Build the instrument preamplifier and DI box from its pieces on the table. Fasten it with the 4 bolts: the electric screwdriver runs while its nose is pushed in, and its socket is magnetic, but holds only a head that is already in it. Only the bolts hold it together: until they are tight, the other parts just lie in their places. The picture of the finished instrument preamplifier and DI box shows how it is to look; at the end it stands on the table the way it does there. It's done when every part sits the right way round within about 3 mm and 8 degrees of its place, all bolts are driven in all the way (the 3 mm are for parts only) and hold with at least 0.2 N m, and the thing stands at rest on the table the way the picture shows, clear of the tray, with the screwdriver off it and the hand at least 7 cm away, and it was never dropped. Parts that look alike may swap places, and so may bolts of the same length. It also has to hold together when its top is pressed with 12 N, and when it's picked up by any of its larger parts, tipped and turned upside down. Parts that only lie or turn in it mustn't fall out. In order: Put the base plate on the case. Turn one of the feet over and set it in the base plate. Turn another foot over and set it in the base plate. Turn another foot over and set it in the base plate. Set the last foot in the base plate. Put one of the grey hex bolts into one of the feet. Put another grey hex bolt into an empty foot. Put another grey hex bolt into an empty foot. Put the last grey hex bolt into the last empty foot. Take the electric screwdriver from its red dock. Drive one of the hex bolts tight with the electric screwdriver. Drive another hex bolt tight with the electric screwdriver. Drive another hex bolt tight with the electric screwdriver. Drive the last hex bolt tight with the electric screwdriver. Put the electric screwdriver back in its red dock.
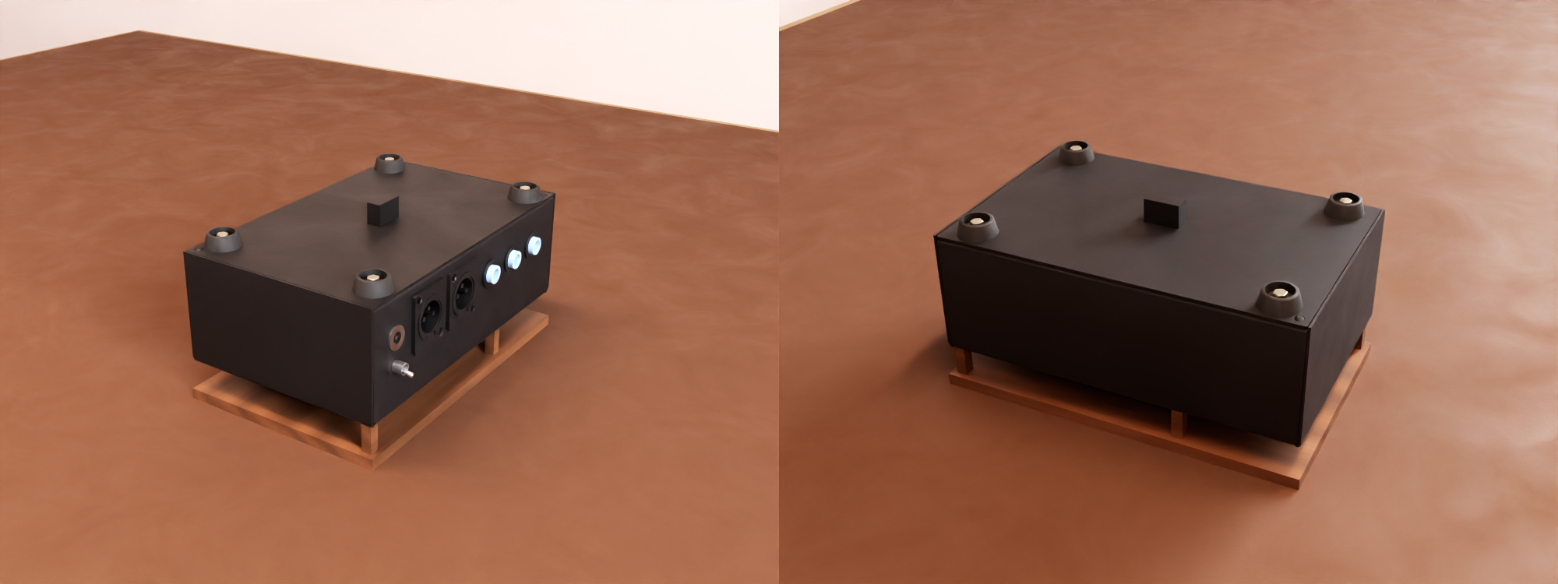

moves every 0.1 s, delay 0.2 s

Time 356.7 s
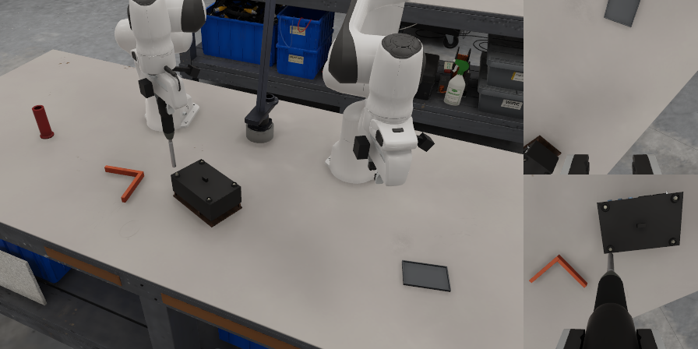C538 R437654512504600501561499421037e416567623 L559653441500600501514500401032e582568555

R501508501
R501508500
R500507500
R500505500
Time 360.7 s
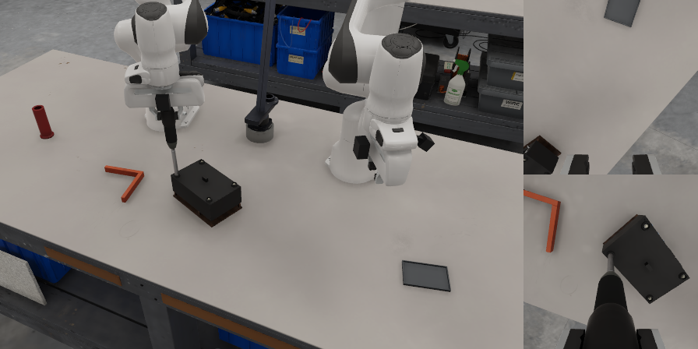C538 R436662512502600503600498506037e414567620 L559653441500600501514500401032e582568555

hold
hold
hold
hold
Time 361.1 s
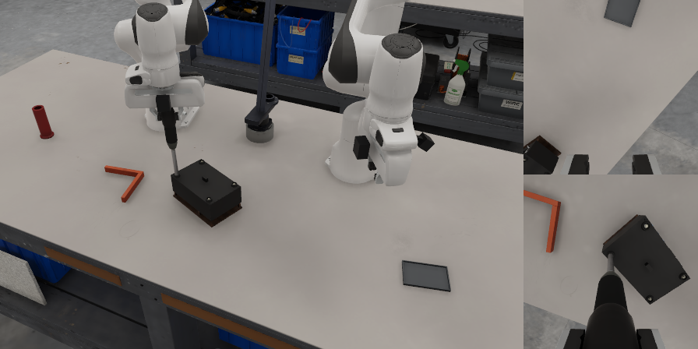C538 R437662512501600503600499506037e414567619 L559653441500600501514500401032e582568555

hold
hold
hold
hold
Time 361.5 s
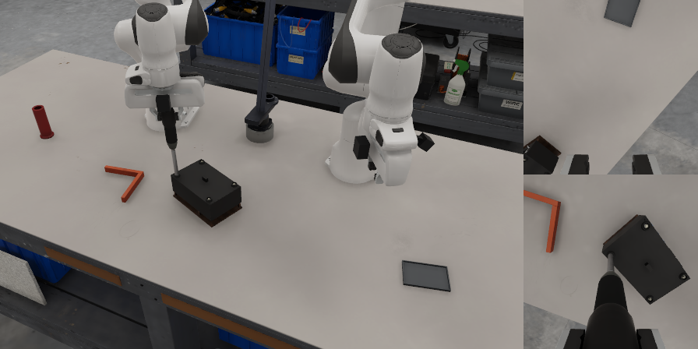C538 R437662512501600503600499506037e414567619 L559653441500600501514500401032e582568555

hold
hold
hold
hold
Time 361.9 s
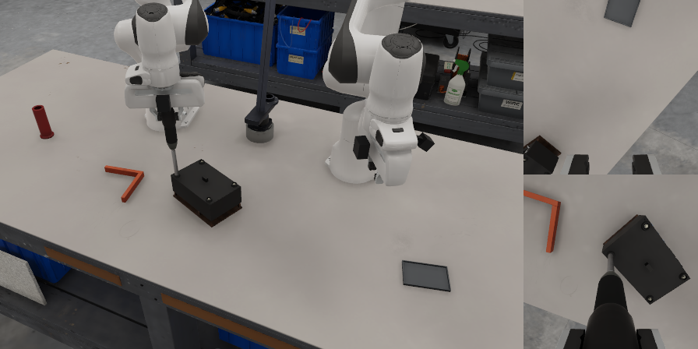C538 R437663512501600503600499506037e414567619 L559653441500600501514500401032e582568555

hold
hold
R500504501
hold
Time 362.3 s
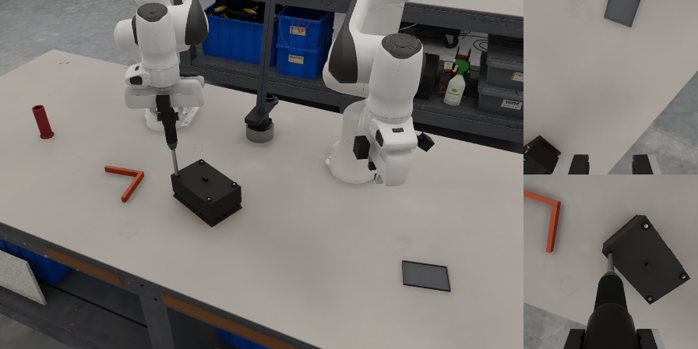C538 R437663512501600503600499506037e414567619 L559653441500600501514500401032e582568555

hold
hold
R500505501
hold
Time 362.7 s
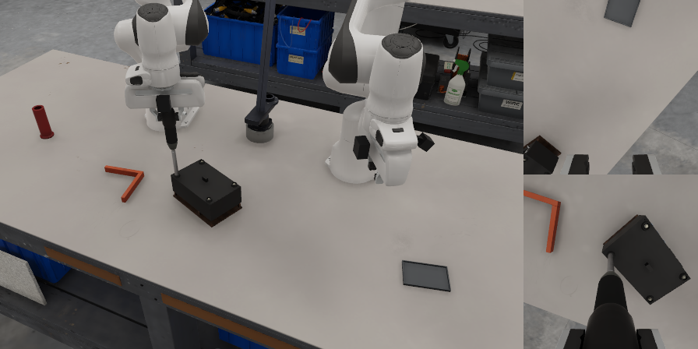C538 R437663512501600503600499506037e414567619 L559653441500600501514500401032e582568555

hold
hold
hold
hold
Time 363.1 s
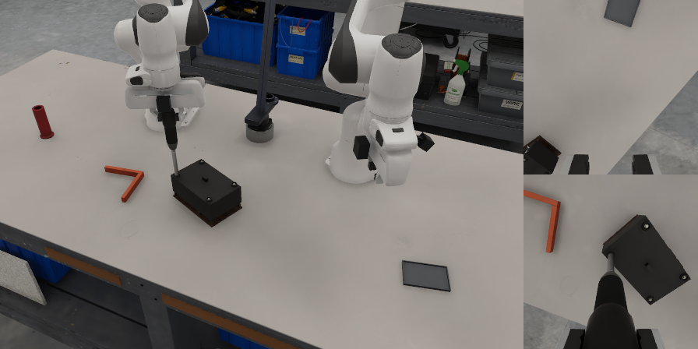C538 R437663512501600503600499506037e414567619 L559653441500600501514500401032e582568555

hold
hold
R499504501
hold
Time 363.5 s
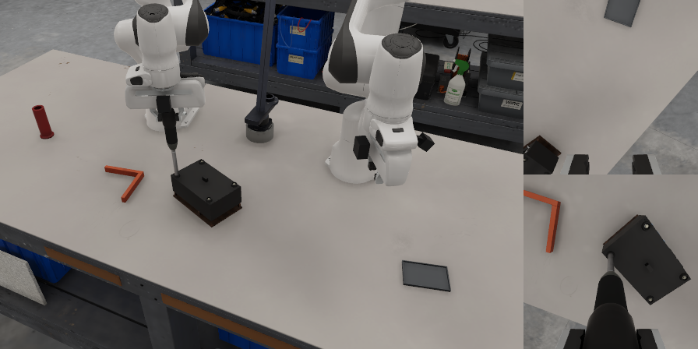C538 R437663512501600503600499506037e414567619 L559653441500600501514500401032e582568555

hold
R500504501
hold
hold
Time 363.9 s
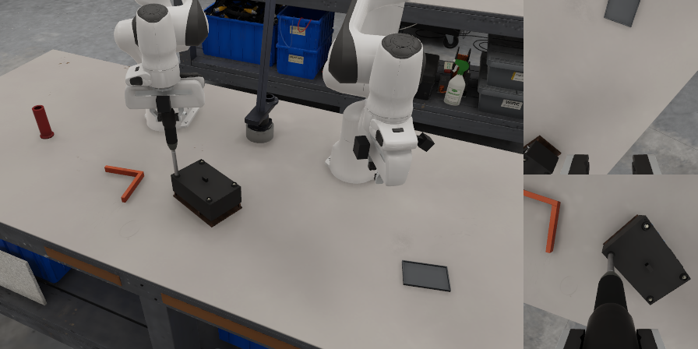C538 R437663512501600503600499507037e414567619 L559653441500600501514500401032e582568555

hold
hold
hold
R499505501
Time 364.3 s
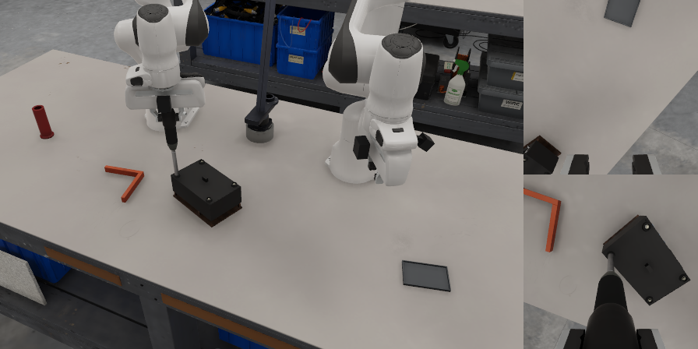C538 R437663512501600503600499507037e414567619 L559653441500600501514500401032e582568555

hold
hold
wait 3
R500505501
hold
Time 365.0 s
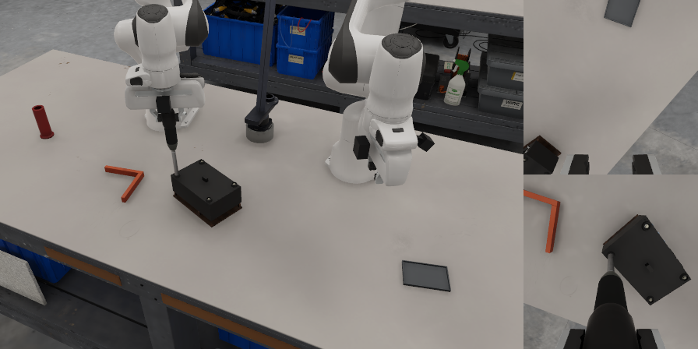C538 R437663512501600503600499506037e414567619 L559653441500600501514500401032e582568555

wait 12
R500504499501500500500
R499502495503500500500
R501499493504499501500
R508499497502500505500
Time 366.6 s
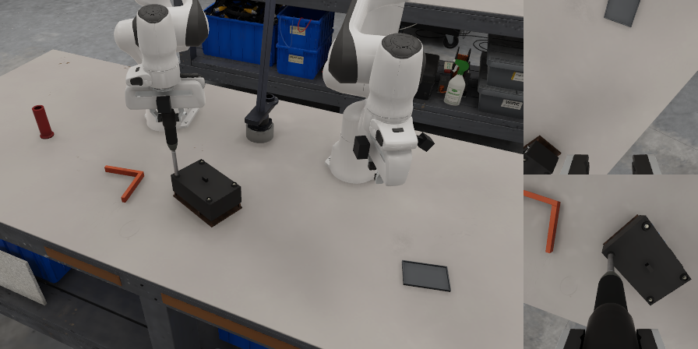C538 R437663512501600504600499507037e414567618 L559653441500600500514500401032e582568555

R513500503498500508500
R507501513493499504500
R496502517491499497500
R487505513493500492500
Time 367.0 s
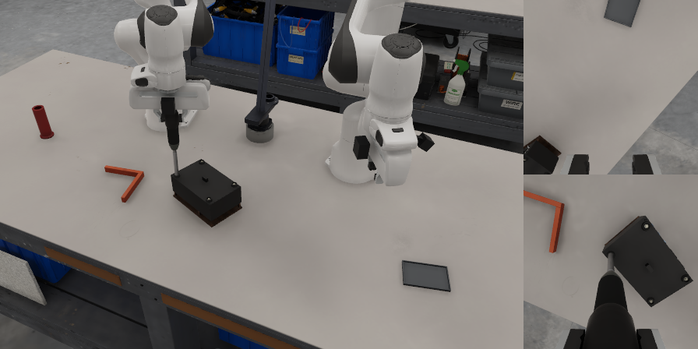C538 R440662511494600506600505507037e415567615 L559653441500600501514500401032e582568555

R483507503499500490500 L500500500
R484506492506500490500
R491503484511501494500
R502500483512502502500
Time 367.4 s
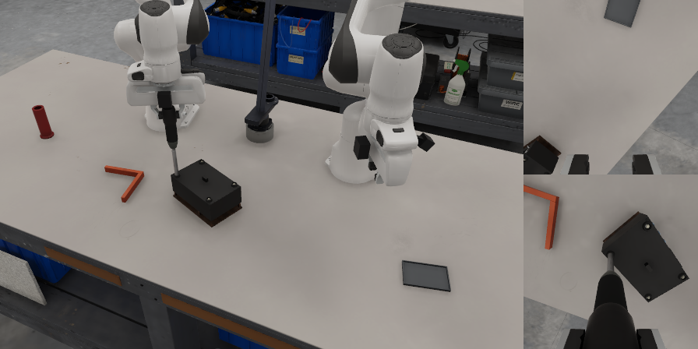C538 R436663515504600496600497509037e413567625 L559653441500600501514501401032e582568554

R512499487509502508500
R518503496502501511500
R517507506496499510500
R510506515491499505500
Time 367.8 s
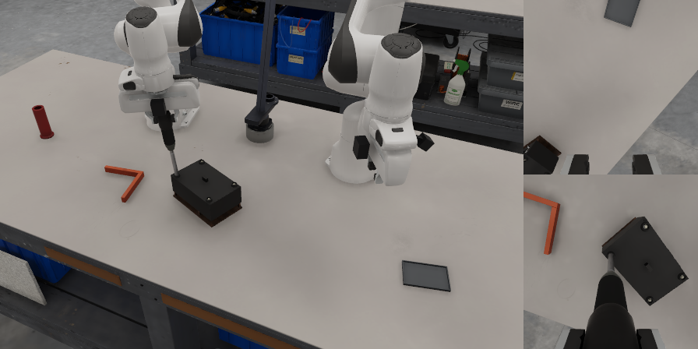C538 R436662509503599511600496507037e413567613 L559653441500600500514500401032e582568555

R500503519489500499500
R489500516491501493500
R483498507497500489500
R483503495505500489500
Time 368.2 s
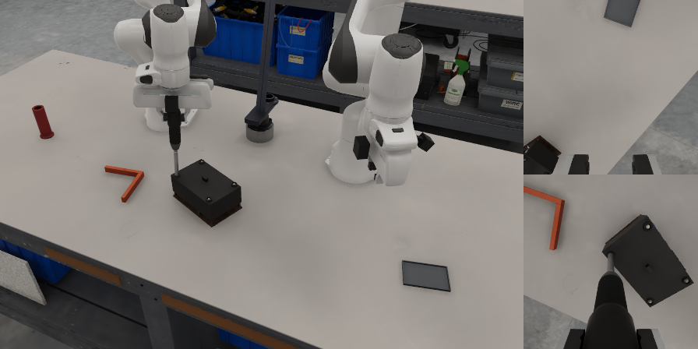C538 R440663514495600499600505508037e414567620 L559653441500600501514501401032e582568554

R489507486509501493500
R499506482512501500500
R509503485510500506500
R517500494504501510500
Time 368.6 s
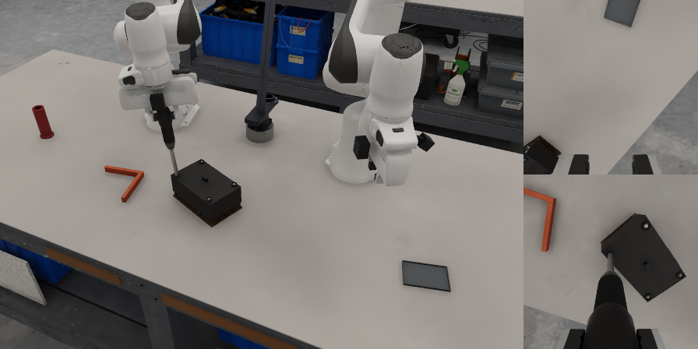C538 R433663512509600502599491508037e412567620 L559653441500600501514500401032e582568555

R517499504498501510500
R512503513492500507500
R503507518489499501500
R492506517491499495500
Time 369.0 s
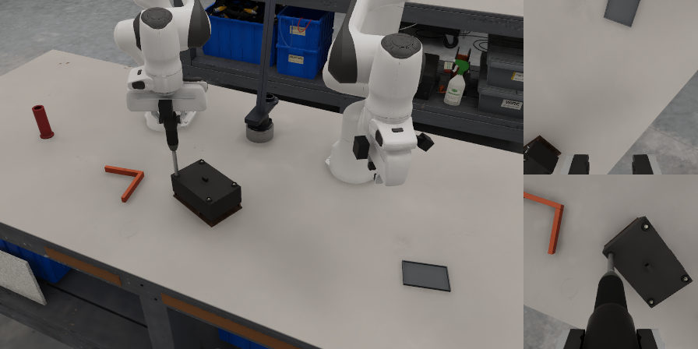C538 R439663510496600509600503507037e414568613 L559653441500600500514500401032e582568555

R484503510495500490500
R481500499503502488500
R486498489509502492500
R496503483512501498500
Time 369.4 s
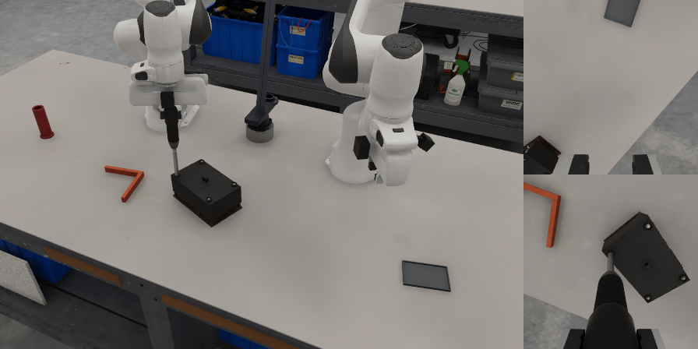C538 R437663515502600495600499509037e412567625 L559653441500600501514501401032e582568554

R506507483511500504500 L500500500
R516506490506500510500
R518503500500500511500
R515499511493500509500
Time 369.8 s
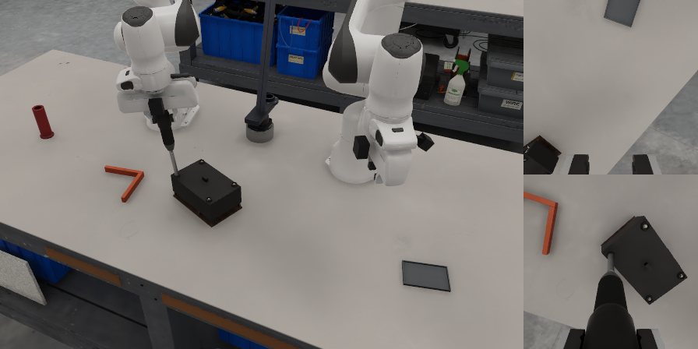C538 R434663509506599509600493507037e412567614 L559653441500600500514500401032e582568555

R506498517489500503500
R495502518489500496500 L500500500
R486507512493500491500
R483506501501500489500
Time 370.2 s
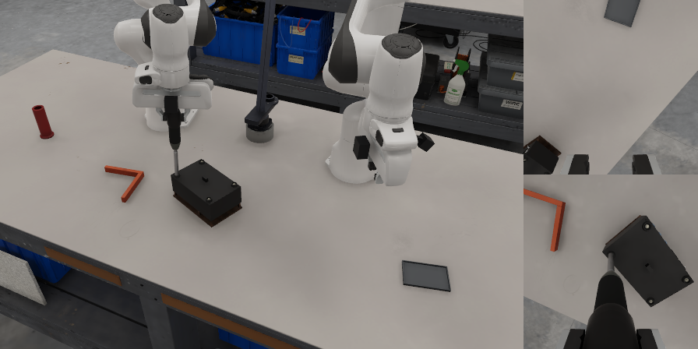C538 R440662513494600502600506507037e413567618 L559653441500600501514500401032e582568554

R485503491507500491500
R493500485511501496500 L500500500
R503499483512500502500
R514503488508500508500
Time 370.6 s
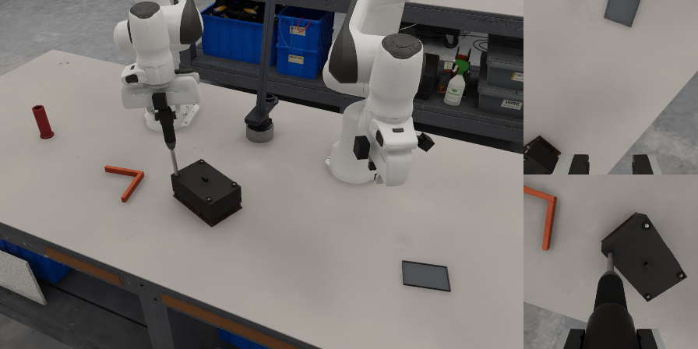C538 R434663513508600499599492508037e411567622 L559653441500600501514500401032e582568555

R518506497502500511500
R517506509495500510500
R509503516491500505500 L500500500
R498500519489500498500
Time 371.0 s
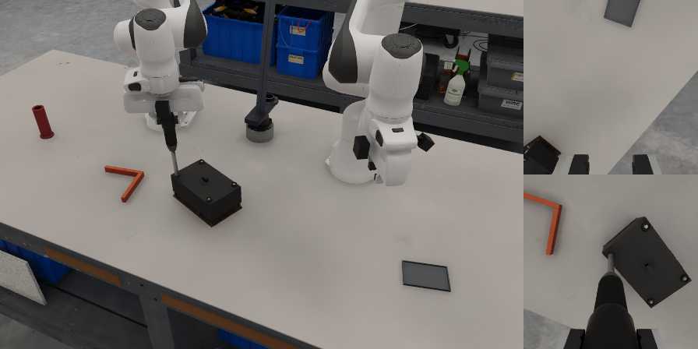C538 R438663509498599510600501507037e413568612 L559653441500600500514500401032e582568555

R489497515492500492500
R483497504499500489500
R484498495504500490500
R493498493505500495500
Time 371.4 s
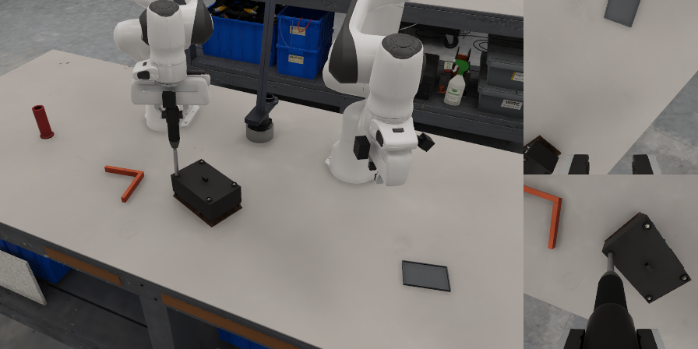C538 R438663515499600495600501507037e412567625 L559653441500600501514501401032e582568554

R502497496503501501500 L500500500
R506496496503500504500
R506496496503500504500
R506496496503500503500
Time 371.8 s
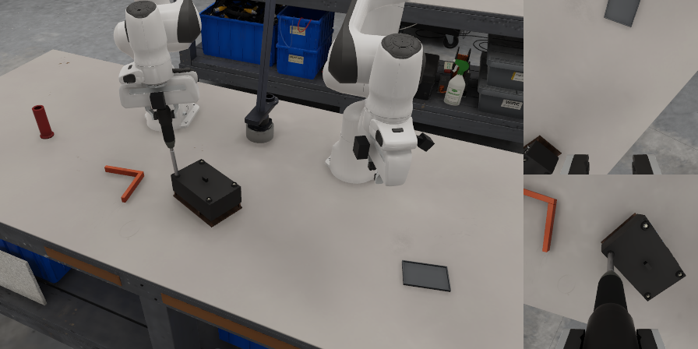C538 R434662514506600500600494507037e411567623 L559653441500600501514500401032e582568555

R505496497502500503500
hold
hold
R500499500
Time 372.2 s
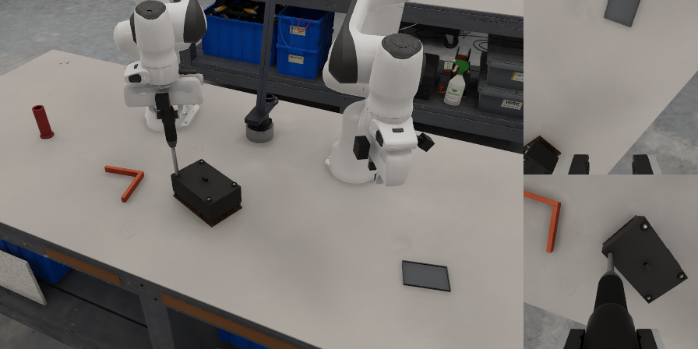C538 R437661512502600504600498507037e412567619 L559653441500600501514500401032e582568555

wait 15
R500497500
R499490500
R494483500
R481479499
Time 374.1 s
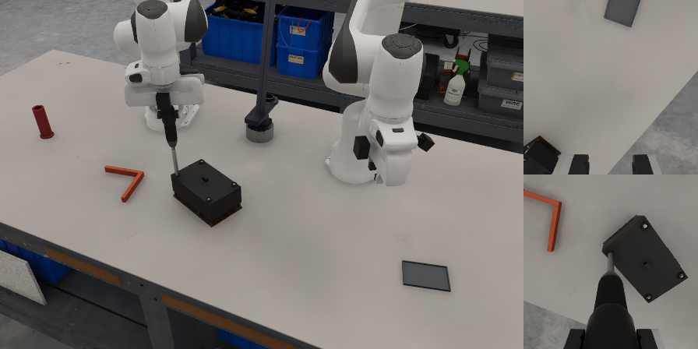C538 R437661512501600504600499507037e412567619 L559653441500600501514500401032e582568555

R467480498
R456483497
R451486497
R448487498
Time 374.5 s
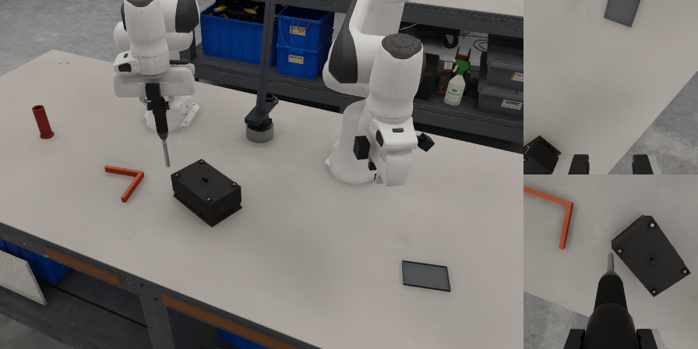C538 R429653512501600504600499507037e410567623 L559654441500600501514500401032e582568555

R449487500e492500506
R449488503
R449490506500500500500
R448490508
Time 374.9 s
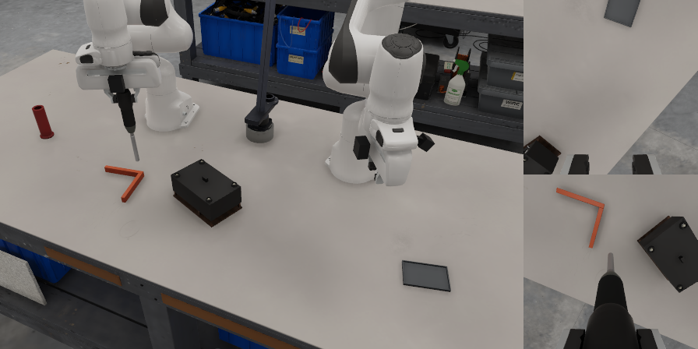C538 R408648511501600504600498507037e408567625 L559654441500600501514500401032e582568555

R448490511
R449491513
R450492516
R451494519
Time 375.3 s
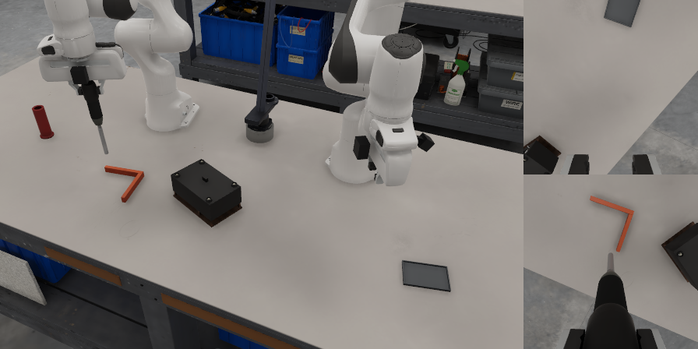C538 R386644514502600504600498508037e406568628 L559654441500600501514500401032e582568555

R453494521
R454495523
R454496526
R455497529
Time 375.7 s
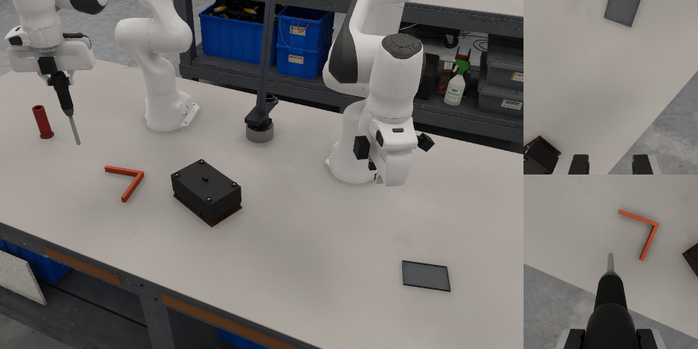C538 R365641522501600504600498508037e405568631 L559654441500600501514500401032e582568555

R457497531
R459498533
R461499535
R464501538499500500500e498504515
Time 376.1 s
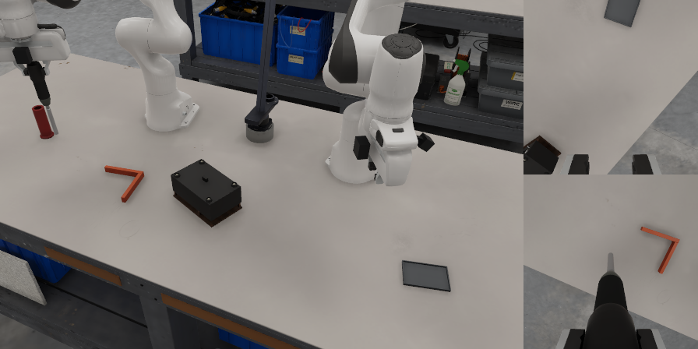C538 R345640534501600504600498507037e404569635 L559654441500600501514500401032e582568555

R466502539
R468502541
R469503542 L500500500
R470504545500501500500
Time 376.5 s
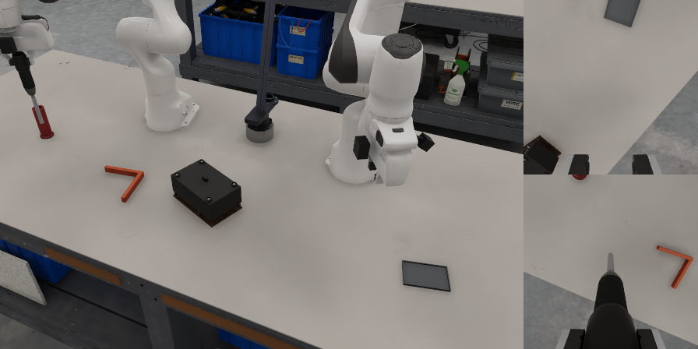C538 R329641550501600502600499508037e404570641 L559653441500600501514500401032e582568555

R473506545
R476507546
R479508547
R481508547
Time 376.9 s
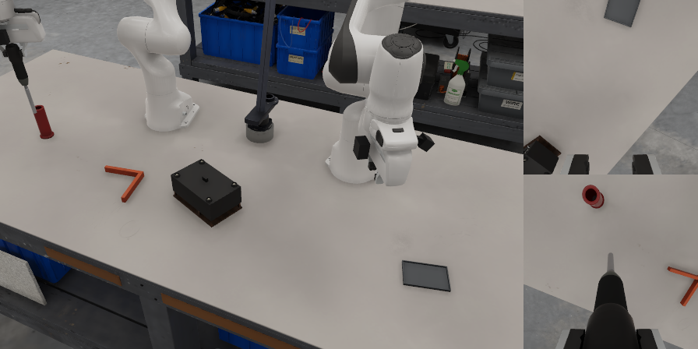C538 R317643569501600502600498507037e406572646 L559653441500600501514500401032e582568555

R484508544
R487510536
R490514526
R495519513
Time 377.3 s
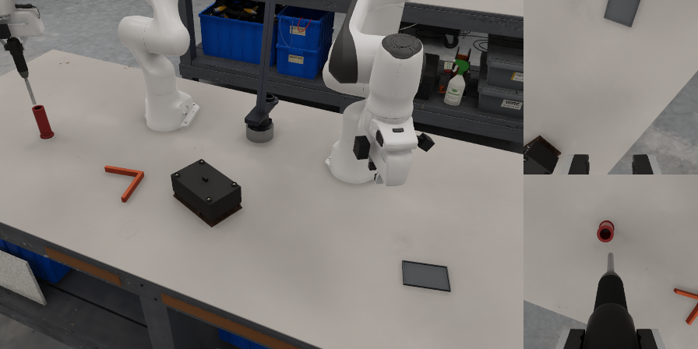C538 R308647588501600502600498507037e408573651 L559653441500600501514500401032e582568555

R499522504
R501526500e493499497
R501530499
R500535500
